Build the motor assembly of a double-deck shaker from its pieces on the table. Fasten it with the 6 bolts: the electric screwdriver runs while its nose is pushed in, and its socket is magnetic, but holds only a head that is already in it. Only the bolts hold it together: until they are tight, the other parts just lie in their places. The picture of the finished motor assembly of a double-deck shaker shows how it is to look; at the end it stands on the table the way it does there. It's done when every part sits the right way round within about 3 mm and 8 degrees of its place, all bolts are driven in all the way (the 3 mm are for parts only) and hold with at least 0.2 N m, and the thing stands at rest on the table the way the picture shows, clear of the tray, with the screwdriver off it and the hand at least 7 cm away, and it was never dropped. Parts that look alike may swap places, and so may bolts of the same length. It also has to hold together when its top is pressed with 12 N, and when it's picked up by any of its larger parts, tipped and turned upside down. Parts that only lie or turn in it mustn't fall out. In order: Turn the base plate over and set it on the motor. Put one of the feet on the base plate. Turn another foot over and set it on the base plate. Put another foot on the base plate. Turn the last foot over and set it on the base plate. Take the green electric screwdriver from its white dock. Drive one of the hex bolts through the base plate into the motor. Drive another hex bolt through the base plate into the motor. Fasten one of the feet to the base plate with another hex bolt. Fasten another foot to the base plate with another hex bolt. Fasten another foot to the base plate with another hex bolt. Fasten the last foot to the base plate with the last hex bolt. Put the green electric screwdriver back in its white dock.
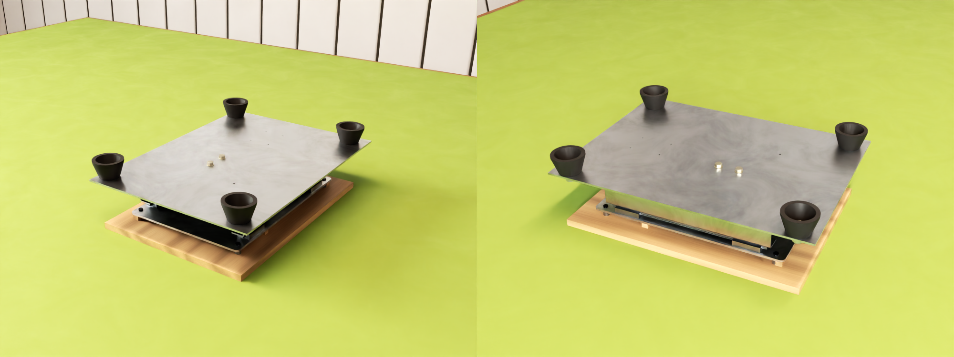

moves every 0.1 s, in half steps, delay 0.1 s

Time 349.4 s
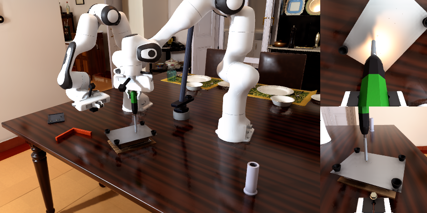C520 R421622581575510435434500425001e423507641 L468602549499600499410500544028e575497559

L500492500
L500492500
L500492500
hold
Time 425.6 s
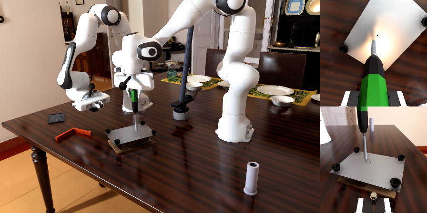C520 R421622581575510435434500425001e423507641 L469601550499600497410501544028e576497559

hold
L500502500
hold
L500502500
L500502500
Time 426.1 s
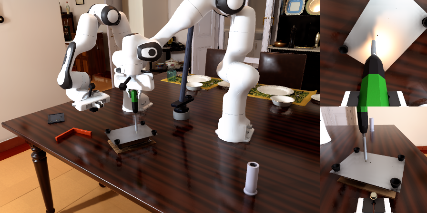C520 R421622581575510435434500425001e423507641 L469601550499600497410501544028e576497559

L500504500
hold
L500502500
hold
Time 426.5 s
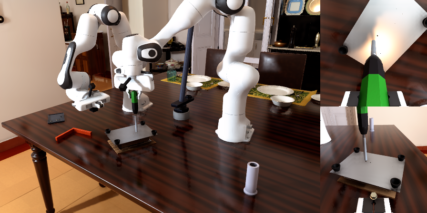C520 R421622581575510435434500425001e423507641 L469602550499600497410501544028e575497559

hold
hold
hold
hold
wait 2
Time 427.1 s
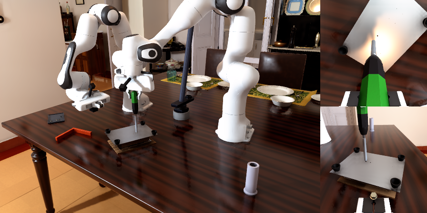C520 R421622581575510435434500425001e423507641 L469602550499600497410501544028e575497559

hold
hold
hold
L500500500
L500502500
hold
L500500500
L500502500
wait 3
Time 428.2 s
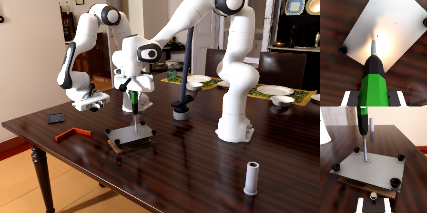C520 R421622581575510435434500425001e423507641 L469603550499600497410501544028e575497559

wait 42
L500504500
L500506500
L500510500
L500510500
L500510500
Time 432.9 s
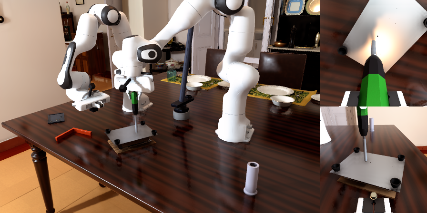C520 R421622581575510435434500425001e423507641 L469603550500600497410501544028e574497559

hold
hold
hold
L501508501
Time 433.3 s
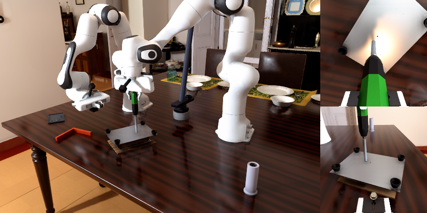C520 R421622581575510435434500425001e423507641 L469604550500600497410501544028e574497559

hold
L500508500
hold
hold
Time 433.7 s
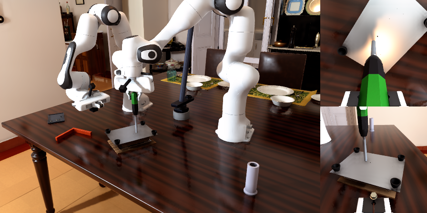C520 R421622581575510435434500425001e423507641 L469604550500600497410501544028e574497559

L500510500
hold
hold
hold
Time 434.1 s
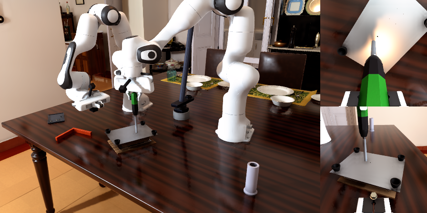C520 R421622581575510435434500425001e423507641 L469604550500600497410501544028e574497559

hold
hold
L501508501
hold
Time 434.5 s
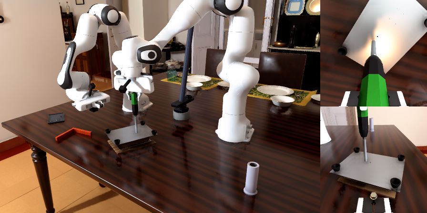C520 R421622581575510435434500425001e423507641 L469604550500600497410501544028e574497559

L501508499
L501508499
L500510500
hold
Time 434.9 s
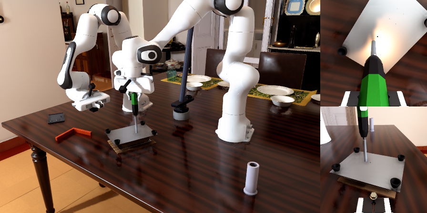C520 R421622581575510435434500425001e423507641 L469604550500600498410501544028e574497559

hold
hold
hold
hold
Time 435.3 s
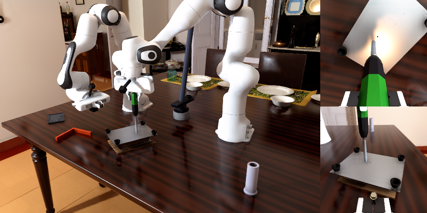C520 R421622581575510435434500425001e423507641 L469605550500600497410501544028e574497559

hold
hold
L503510500
hold
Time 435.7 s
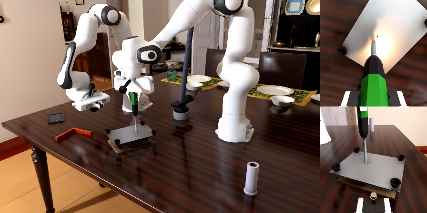C520 R421622581575510435434500425001e423507641 L469605550500600497410501544028e573497559

hold
L500508500
hold
hold
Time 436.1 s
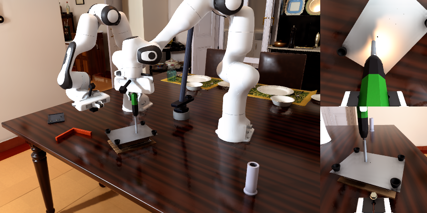C520 R421622581575510435434500425001e423507641 L469605550500600497410501544028e574497559

L501508501500500500500
hold
hold
hold
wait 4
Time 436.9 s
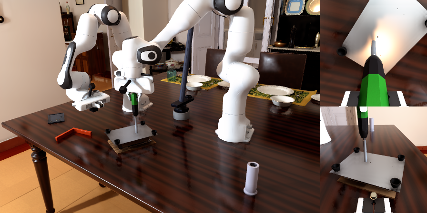C520 R421622581575510435434500425001e423507641 L469605550500600497410501543028e573497559

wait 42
L501496499
L501470499
L494442503
L480416509
